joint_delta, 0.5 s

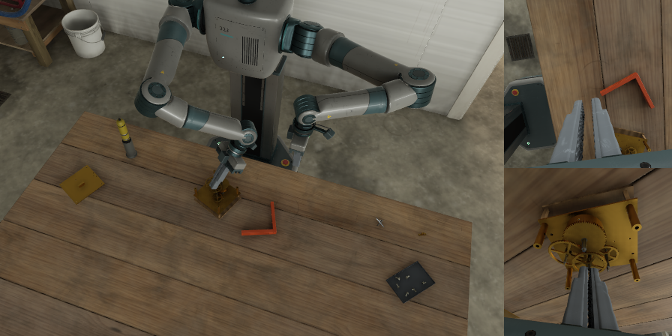R joints 88 -6 -117 104 -116 95 -21, 530 41 98, 46 -33 -82, 67 74 7, 3. L joints 115 64 -111 131 99 -85 -25, 447 326 282, 0 0 -100, 100 1 0, 12. Torso joints 735. Base. Camera 1310 424 1468, -54 -16 -82, -32 95 2

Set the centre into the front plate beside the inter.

R496494496484506497480498 B500500500
